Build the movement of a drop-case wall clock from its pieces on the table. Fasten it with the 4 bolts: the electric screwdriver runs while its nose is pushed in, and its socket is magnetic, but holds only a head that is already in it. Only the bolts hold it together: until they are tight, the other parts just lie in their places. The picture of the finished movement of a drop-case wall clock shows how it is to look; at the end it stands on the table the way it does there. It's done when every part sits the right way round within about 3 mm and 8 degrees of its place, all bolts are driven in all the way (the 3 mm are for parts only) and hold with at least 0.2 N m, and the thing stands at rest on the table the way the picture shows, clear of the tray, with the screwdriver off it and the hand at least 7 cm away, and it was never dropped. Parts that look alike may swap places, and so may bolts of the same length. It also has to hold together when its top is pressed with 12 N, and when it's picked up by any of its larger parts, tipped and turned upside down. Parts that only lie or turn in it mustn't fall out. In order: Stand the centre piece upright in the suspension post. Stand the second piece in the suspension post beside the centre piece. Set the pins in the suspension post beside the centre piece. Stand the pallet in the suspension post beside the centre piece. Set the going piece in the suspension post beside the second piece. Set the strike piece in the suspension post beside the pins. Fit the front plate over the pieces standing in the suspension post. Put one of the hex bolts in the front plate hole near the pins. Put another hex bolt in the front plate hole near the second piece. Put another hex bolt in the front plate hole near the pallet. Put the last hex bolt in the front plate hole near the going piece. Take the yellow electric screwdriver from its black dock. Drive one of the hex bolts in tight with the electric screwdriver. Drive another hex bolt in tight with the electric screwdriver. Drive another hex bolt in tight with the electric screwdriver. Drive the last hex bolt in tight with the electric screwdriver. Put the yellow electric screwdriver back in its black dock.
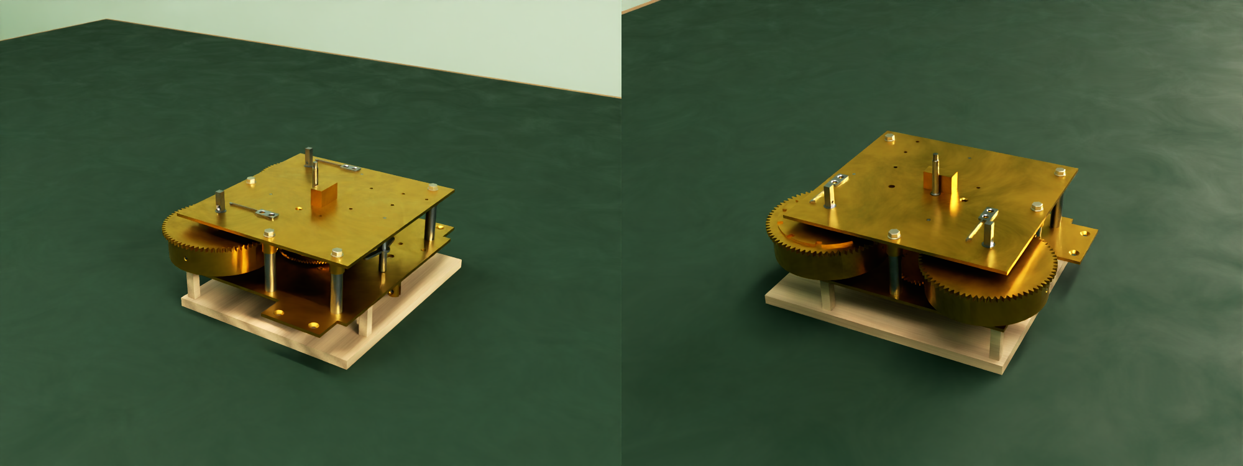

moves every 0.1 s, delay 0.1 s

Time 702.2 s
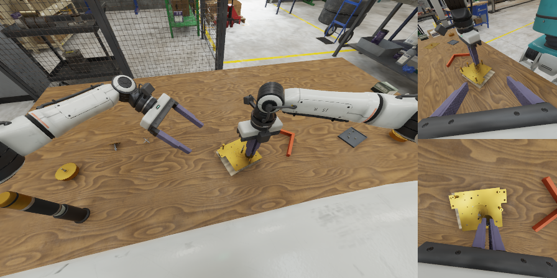C554 R539625322504600497597497522009e608550298 L489602326579556474467503406110e401555278 E488554

R500499500499507500500
R500499500500514500500
R500500500500521500500e500498501
R500500500499525500500
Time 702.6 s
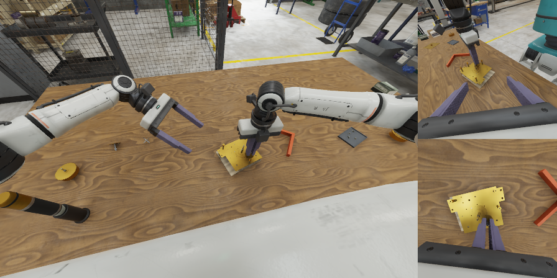C554 R539625323503600496600497502009e608550298 L489602326579556474467503406110e401554278 E488554

R500499501499526500500
R500499500500522500500
R500500499500515500500
R500500499500508500500
